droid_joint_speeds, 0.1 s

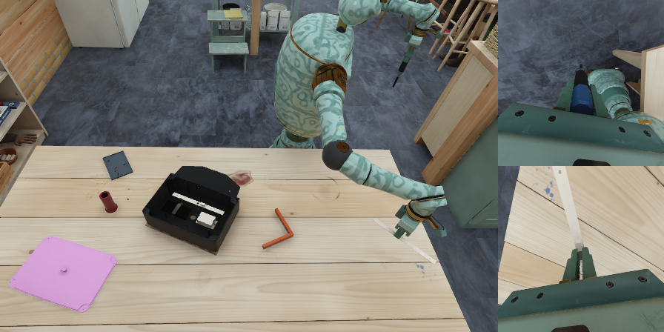R joints 50 83 -50 80 115 -99 57, 405 -604 158, -1 -3 -100, -52 -86 3, 7. L joints 114 62 -94 111 142 -121 75, 448 312 317, 0 0 -100, -26 -97 0, 27. Torso joints 320. Base. Camera -15 -1231 1083, -12 64 -76, 97 24 4

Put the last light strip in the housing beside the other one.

[0.06, -0.09, 0.01, -0.06, -0.03, -0.11, 0.06, 1.00, -0.06, -0.03, 0.01, -0.12, -0.04, 0.02, -0.09, 1.00, 0.000, -0.154, -0.062, -0.26]
